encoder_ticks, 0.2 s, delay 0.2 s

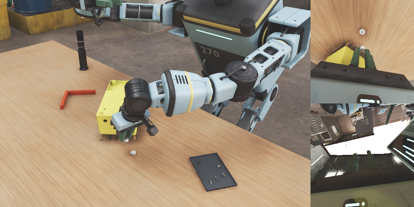R joints 121 55 -67 92 -10 54 -67, 537 -153 436, 1 100 8, -100 1 -1, 28. L joints 112 7 -75 42 -85 82 114, 665 30 62, -6 -40 -91, 99 -15 0, 16. Torso joints 329. Base. Camera 1160 668 656, -61 -61 -51, -71 70 0
3422,2676,1283,3097,1935,2661,1284,28,3327,2123,1193,2529,1084,2975,3344,16,329,0,0,2048

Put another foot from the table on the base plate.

3421,2676,1283,3096,1935,2663,1282,28,3410,2103,1190,2589,1055,2959,3663,11,329,0,0,2048
